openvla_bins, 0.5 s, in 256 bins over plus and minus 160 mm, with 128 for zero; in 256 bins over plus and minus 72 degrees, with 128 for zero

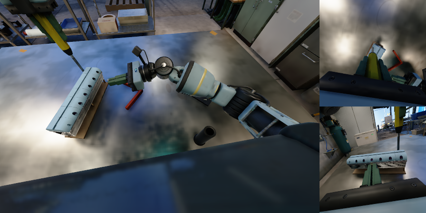R -187 -97 417, -97 22 5, -17 -84 51, 2. L -366 -250 381, 2 52 85, 99 -15 7, 30. Base. Camera 1205, 0 -52 -86

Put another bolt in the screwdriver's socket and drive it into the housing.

128 128 128 128 128 128 4 145 121 94 128 128 128 1 128 128 128
